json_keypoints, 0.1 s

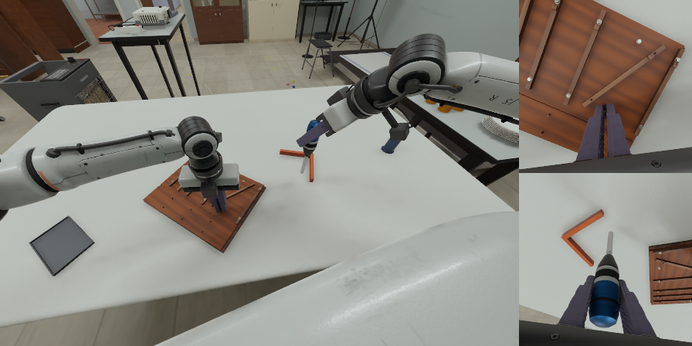R 460 -285 182, 51 18 -84, -33 95 0, 37. L 418 -5 32, 0 0 -100, -29 -96 0, 6. Base. Head -20 50. Camera 143 -27 492, 60 -22 -77, -34 -94 0
{"right": {"points": [398.3, -306.4, 282.2, 469.3, -312.2, 181.5, 450.6, -257.9, 181.6]}, "left": {"points": [418.1, -5.8, 152.4, 414.8, -17.8, 32.4, 422.2, 7.1, 32.5]}, "base": [0.0, 0.0, 0.000], "head": [-0.348, 0.874]}

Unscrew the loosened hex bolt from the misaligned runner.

{"right": {"points": [398.0, -306.3, 283.6, 467.5, -307.4, 182.9, 452.0, -262.6, 182.9]}, "left": {"points": [418.3, -6.0, 152.4, 420.3, -15.3, 32.4, 416.7, 4.5, 32.5]}, "base": [0.0, 0.1, 0.000]}
